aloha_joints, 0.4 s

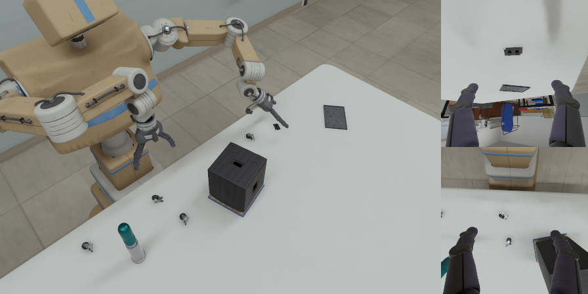R joints 109 -16 -90 91 -85 16 107, 282 32 206, 0 0 -100, 0 100 0, 126, tips 0 -74 146, 0 74 147. L joints 47 74 -62 107 -78 -57 89, 357 600 83, 32 59 -74, -88 48 0, 126, tips 0 75 146, 0 -74 147. Torso joints 486. Base. Camera 944 -249 1038, -49 43 -76, 67 74 -2
[0.814, 1.292, -1.083, 1.865, -1.353, -1.002, 1.558, 1.00, 0.000, 0.075, 0.146, 0.000, -0.074, 0.147, 1.894, -0.271, -1.574, 1.580, -1.482, 0.287, 1.864, 1.00, 0.000, -0.074, 0.146, 0.000, 0.074, 0.147, 0.486, 0.000, 0.000, 0.000]

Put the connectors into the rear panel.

[0.759, 1.272, -1.116, 1.821, -1.204, -1.036, 1.473, 0.83, 0.000, 0.060, 0.146, 0.000, -0.059, 0.147, 1.894, -0.272, -1.575, 1.580, -1.482, 0.287, 1.863, 1.00, 0.000, -0.074, 0.146, 0.000, 0.074, 0.147, 0.486, 0.000, 0.000, 0.000]
